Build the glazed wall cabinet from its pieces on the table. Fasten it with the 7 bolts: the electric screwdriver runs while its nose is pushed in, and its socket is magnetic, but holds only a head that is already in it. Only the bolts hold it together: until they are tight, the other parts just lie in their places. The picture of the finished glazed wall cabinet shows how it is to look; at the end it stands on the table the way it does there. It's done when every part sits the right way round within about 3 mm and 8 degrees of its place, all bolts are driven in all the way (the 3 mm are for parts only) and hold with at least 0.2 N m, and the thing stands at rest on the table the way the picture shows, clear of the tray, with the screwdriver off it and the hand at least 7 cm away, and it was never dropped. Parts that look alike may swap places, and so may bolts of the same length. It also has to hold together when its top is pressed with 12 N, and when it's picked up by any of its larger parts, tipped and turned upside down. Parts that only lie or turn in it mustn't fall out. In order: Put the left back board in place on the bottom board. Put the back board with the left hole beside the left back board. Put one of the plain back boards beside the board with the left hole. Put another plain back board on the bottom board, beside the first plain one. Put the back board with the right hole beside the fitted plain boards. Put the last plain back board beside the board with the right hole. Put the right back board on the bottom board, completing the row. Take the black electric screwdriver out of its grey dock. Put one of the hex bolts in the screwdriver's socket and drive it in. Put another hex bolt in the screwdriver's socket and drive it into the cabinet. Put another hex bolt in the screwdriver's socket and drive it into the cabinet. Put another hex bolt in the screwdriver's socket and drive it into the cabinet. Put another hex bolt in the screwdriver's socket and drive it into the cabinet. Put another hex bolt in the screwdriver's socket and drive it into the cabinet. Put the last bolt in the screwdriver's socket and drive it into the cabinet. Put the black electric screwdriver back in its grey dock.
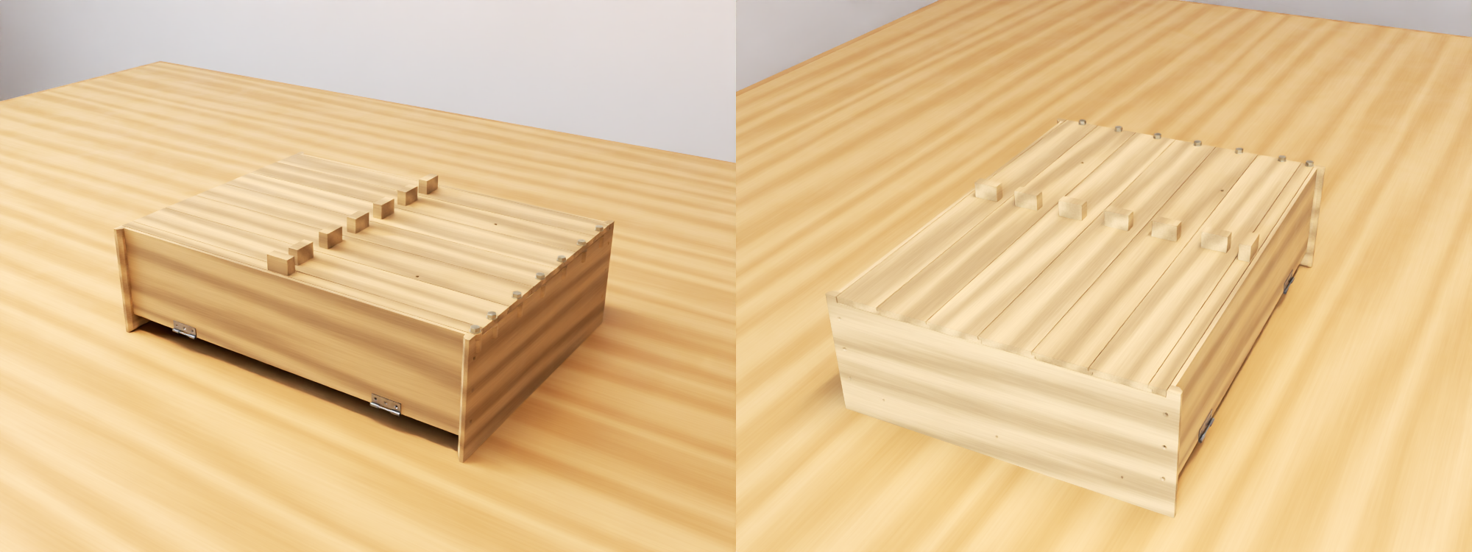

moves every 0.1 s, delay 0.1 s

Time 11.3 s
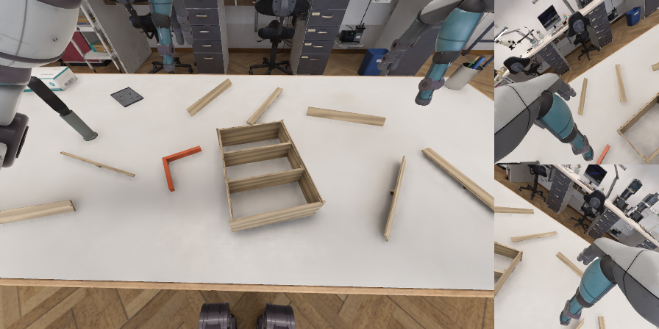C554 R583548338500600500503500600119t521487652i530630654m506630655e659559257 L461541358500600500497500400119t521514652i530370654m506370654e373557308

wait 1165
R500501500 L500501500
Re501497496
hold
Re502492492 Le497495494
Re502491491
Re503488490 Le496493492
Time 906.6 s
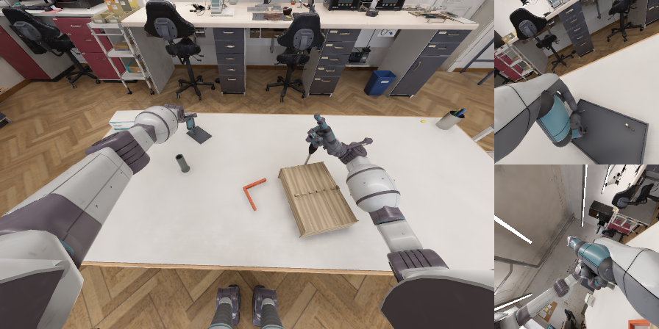C554 R558619361420472447450483585000t586616598i531546591m507537575e616640255 L412692460509600500515499401001t524458633i527426635m509446593e408597327

hold
R501503501
hold
hold
R500504500
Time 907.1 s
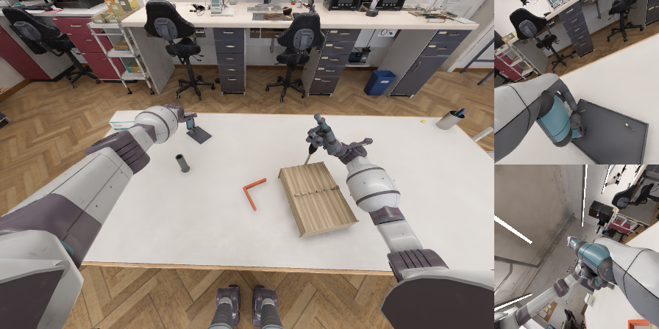C554 R558620361420472447450483585000t586616598i531546591m507537575e616640255 L412692460509600500515499401001t524458633i527426635m509446593e408597327

hold
hold
R500503501
hold
hold
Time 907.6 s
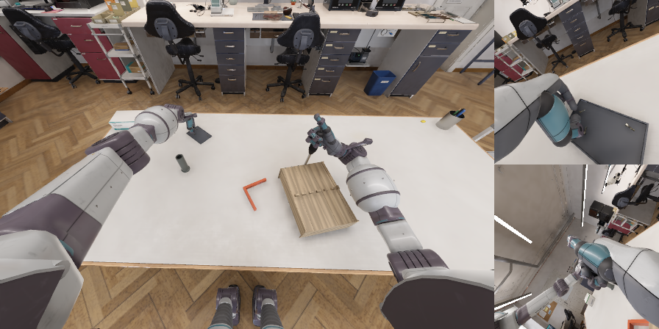C554 R558620361420472447450482585000t586616598i531546591m507537575e616640255 L412692460509600500515499401001t524458633i527426635m509446593e408597327

hold
hold
R501504500
hold
R500503501
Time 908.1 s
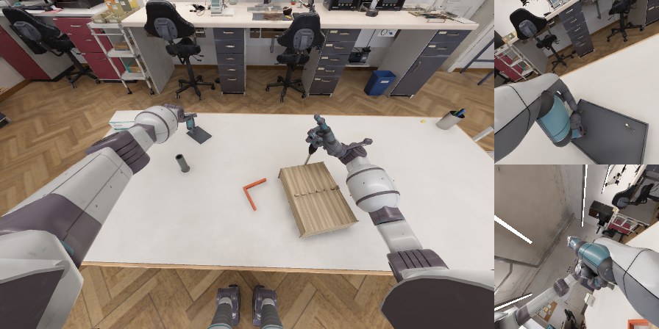C554 R558620361420472447450482585000t586616598i531546591m507537575e616640255 L412692460509600500515499401001t524458633i527426635m509446593e408597327

R500503501
hold
hold
R500504500
hold
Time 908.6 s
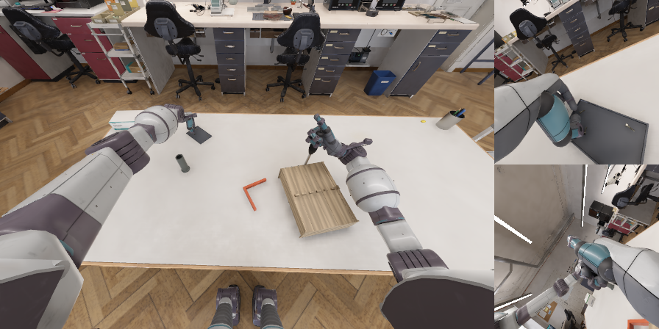C554 R558620361420472447450482585000t586616598i531546591m507537575e616640255 L412692460509600500515499401001t524458633i527426635m509446593e408597327

hold
R501503501
R501503501
hold
R500504500
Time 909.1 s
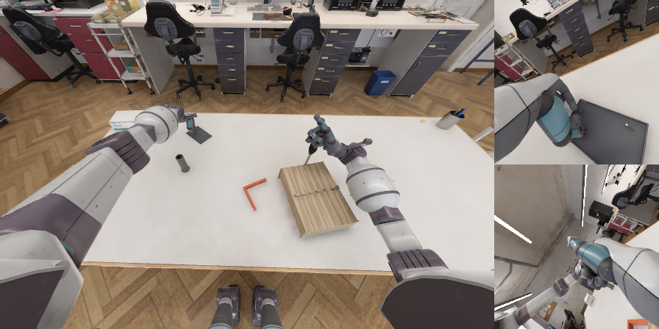C554 R558620361420472447450482585000t586616598i531546591m507537575e616640255 L412692460509600500515499401001t524458633i527426635m509446593e408597327

hold
hold
hold
hold
hold
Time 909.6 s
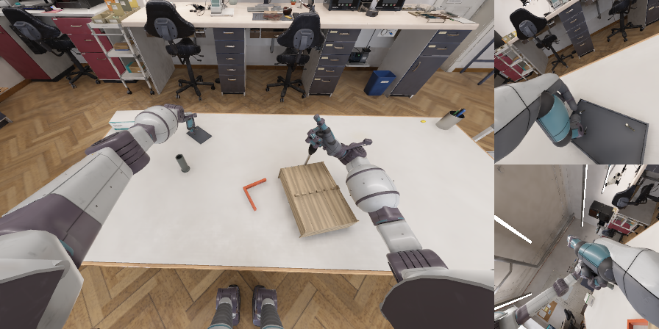C554 R558620361420472447450482585000t586616598i531546591m507537575e616640255 L412692460509600500515499401001t524458633i527426635m509446593e408597327

hold
hold
R500503501498500502500i500500494
hold
Re410547505
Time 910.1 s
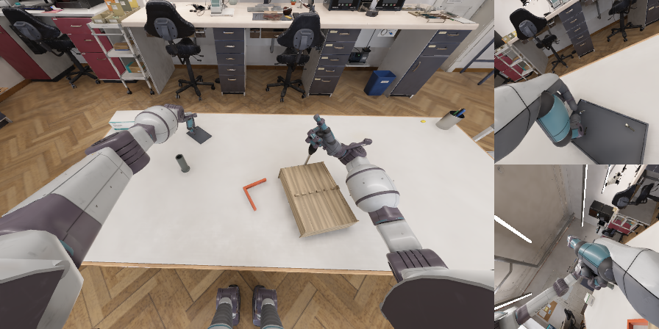C554 R558620361420472447450482585000t587616598i531546591m507537575e616640255 L412692460509600500515499401001t524458633i527426635m509446593e408597327

hold
R499505499
R497501497501500499500
R495500492505500496500
R489505483509500493500
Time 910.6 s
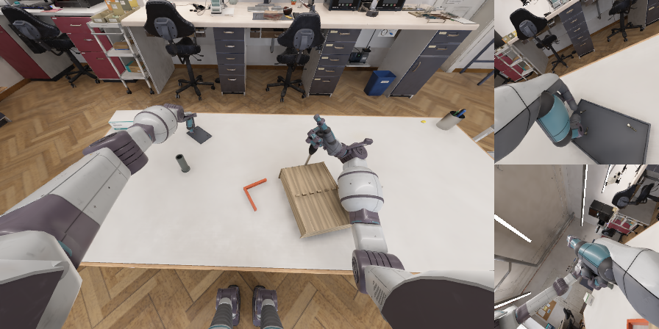C554 R557620359419476447450482584000t587616598i531546590m507537575e595651255 L412692460509600500515499401001t524458633i527426635m509446593e407597326

R483511476513500491500
R479515473515500489500
R479517474516500488500
R480520475516500487500
R482520478515500488500
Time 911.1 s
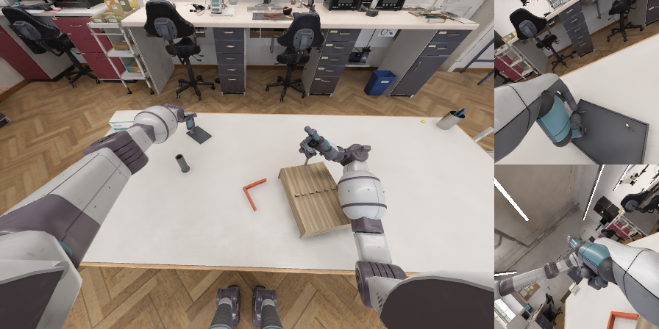C554 R547628346417506444445471579000t587616598i531546590m507537575e596653247 L412692460509600500515499401001t524458633i527426635m509446593e407597326

R489512486510500492500
R496502494
R500493500
R500492500500499500500
R500494500
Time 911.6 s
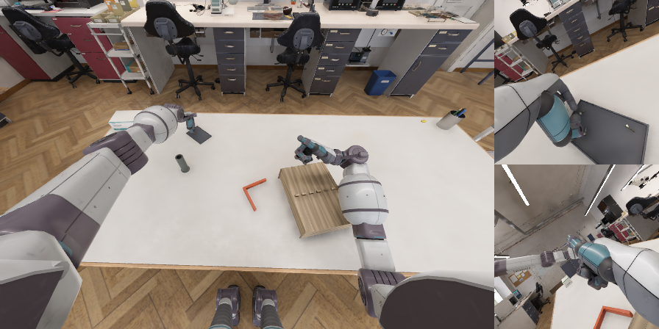C554 R544630343418516445443469576000t586616598i531546590m507537575e596653244 L412692460508600500515499401001t524458633i527426635m509446593e406597326

hold
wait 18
R500499500
hold
hold
hold
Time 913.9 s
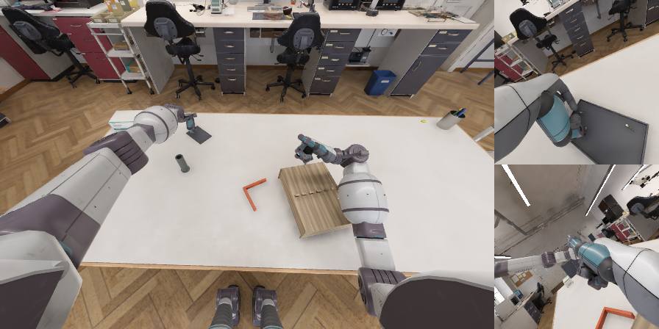C554 R544629343418515445443469576000t586616598i531546590m507537575e596653244 L412692460508600500515499401001t524458633i527426635m509446593e407597326

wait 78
R500498500 L500499500
R500495500 L500496500
R501491500501501499500 L499493501
R503486502500502500500 L499491500
R506482506498504502500 L500492500
R510478512496506504500
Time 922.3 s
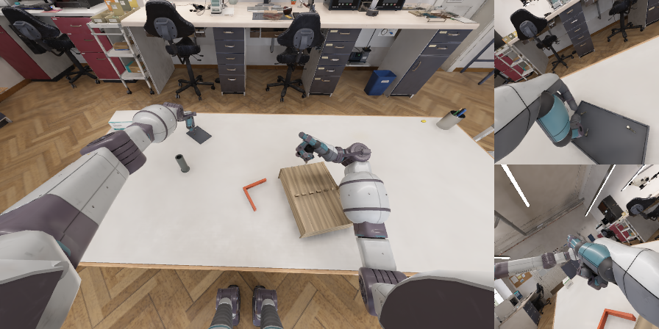C554 R545625343417514446444469577000t586616598i531546590m507537575e597653245 L411689460508600500516499401001t524458633i527426635m509446593e404596326

R514476516495508506500
R518476520493510507500
R520476523492512509500
R521475524491513509500
R521474525491513510500
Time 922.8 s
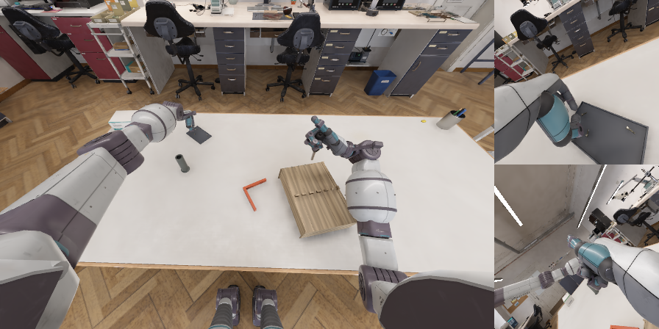C554 R553613353409497459462473588000t586616598i531546590m507537575e595653245 L411689460508600500515499401001t524458633i527426635m509446593e404596326

R521474524491513509500
R519476523492513509500
R516478520493512508500
R512483516494510506500
R509488512495507504500
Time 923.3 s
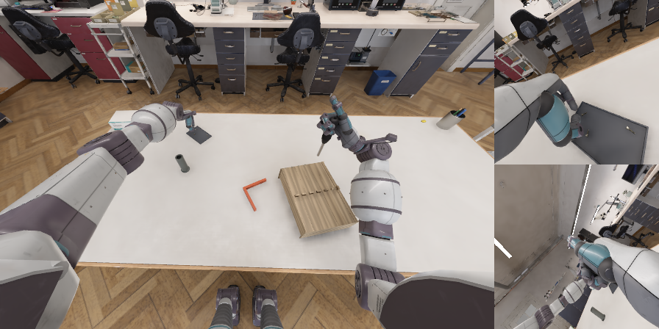C554 R562601366405478480484482597000t586616598i531546590m507537575e593654246 L411689460508600500515499401001t524458633i527426635m509446593e404596326

R506492508497504503500
hold
R500498501500501500500
hold
hold
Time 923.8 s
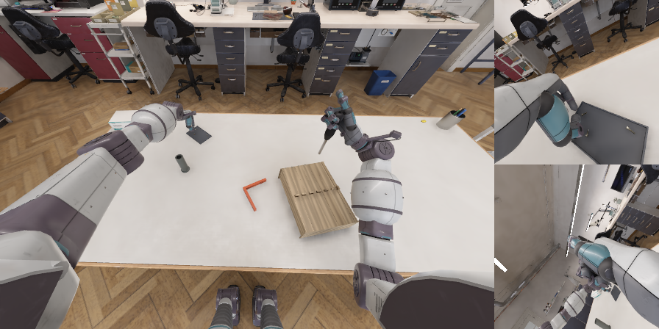C554 R565598369405473486490485598000t586616598i531546590m507537575e593654246 L411689460508600500515499401001t524458633i527426635m509446593e404596326

hold
R500498499 L500497500501500500500
R500497500 L500496501e487500499
R499496500e505507502 Le478504499
R499498500e507513503 Le471510499
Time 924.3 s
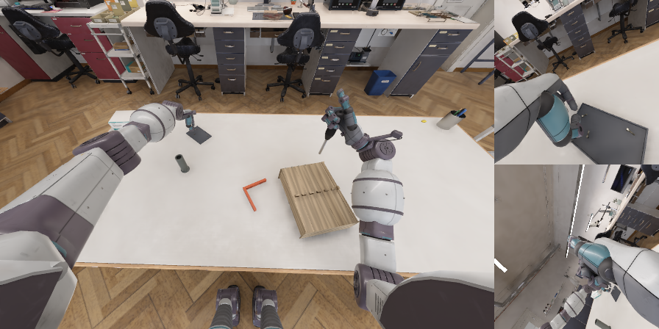C554 R564596367405474486490485598000t586616598i531546590m507537575e593654245 L411687459508600501516500401001t524458633i527426635m509446593e400595324

R499498500e508517503 Le468514498
R500498500e509517504 L499497501e471514498
Re508516504 L500497500e477513499
R501500499e507513503 L500500500e484511500
L500499500
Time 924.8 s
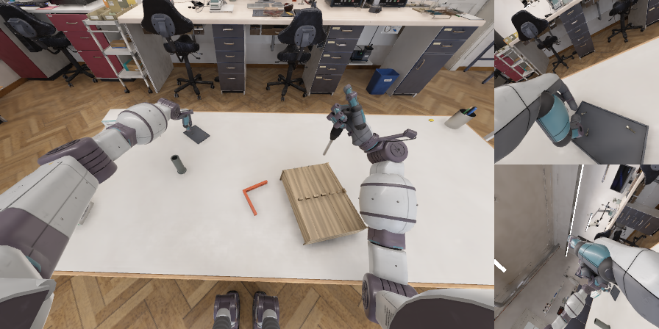C554 R564587360405474486490484598000t586616598i531546590m507537575e596652239 L411678452508600502515501401001t524458633i527426635m509446593e388593316

L499507497
L501496502500500499500
L499497501
hold
hold
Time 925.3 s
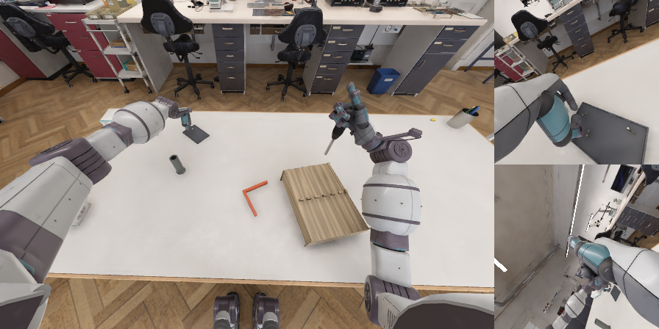C554 R564587358405473486490485598000t586616598i531546590m507537575e597652238 L411677449509600500516499401001t524458633i527426635m509446593e386592315

hold
hold
hold
hold
hold
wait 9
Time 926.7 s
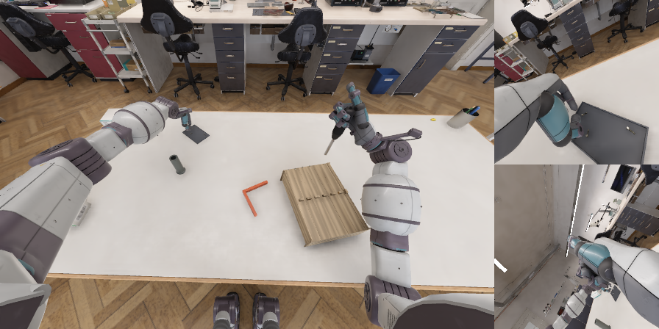C554 R564587358405473486490485598000t586616598i531546590m507537575e597652238 L411677450509600501516499401001t524458633i527426635m509446593e386592315

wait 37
L500501500500501500500
L500504499500502500500
L500506499500503500500
L499507500500503500500
L499505501
L500503500500501500500
